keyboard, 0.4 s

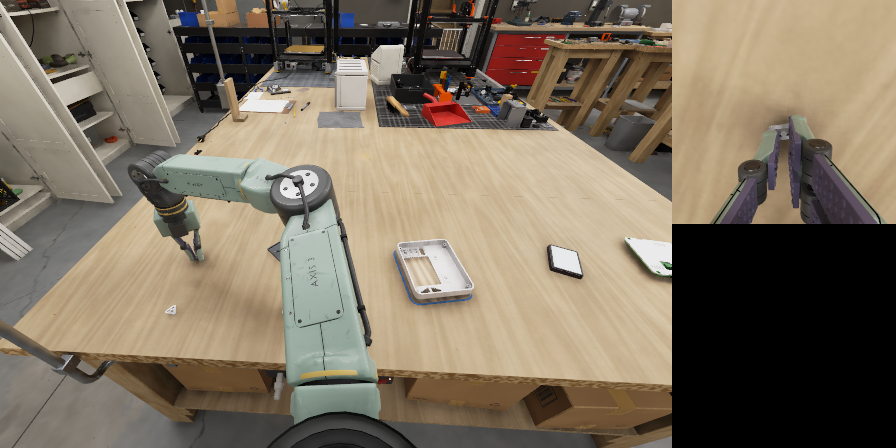R -375 534 489, -1 100 -1, 91 1 41, 7. Base. Camera 558, 0 66 75, 100 0 0

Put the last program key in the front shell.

> d1 f4 s1
